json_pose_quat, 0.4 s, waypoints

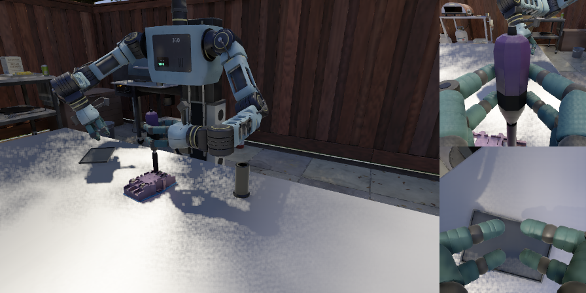R 409 -96 68, -35 25 -90, 58 82 1, 14, tips 19 -15 109, 19 15 109, -19 15 109, -19 -15 109. L 469 215 159, 0 -100 -5, -100 0 -1, 27, tips 19 20 130, 19 -22 130, -19 -22 130, -19 21 131. Base. Camera 998 734 375, -82 -47 -34, -50 87 1
{"right": {"position": [0.409, -0.096, 0.068], "rotation": [0.209, -0.296, -0.930, -0.069], "gripper": 0.014, "thumb": [0.019, -0.015, 0.109], "index": [0.019, 0.015, 0.109], "middle": [-0.019, 0.015, 0.109], "ring": [-0.019, -0.015, 0.109]}, "left": {"position": [0.469, 0.215, 0.159], "rotation": [0.483, 0.513, -0.514, 0.489], "gripper": 0.027, "thumb": [0.019, 0.020, 0.130], "index": [0.019, -0.022, 0.130], "middle": [-0.019, -0.022, 0.130], "ring": [-0.019, 0.021, 0.131]}, "base": [0.000, 0.000, 0.000]}

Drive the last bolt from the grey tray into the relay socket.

{"right": {"position": [0.409, -0.095, 0.068], "thumb": [0.019, -0.014, 0.109]}, "left": {"position": [0.469, 0.214, 0.157], "rotation": [0.486, 0.511, -0.516, 0.487], "gripper": 0.012, "thumb": [0.019, -0.004, 0.119], "index": [0.017, 0.016, 0.110], "middle": [-0.021, 0.015, 0.109], "ring": [-0.021, -0.017, 0.108]}}
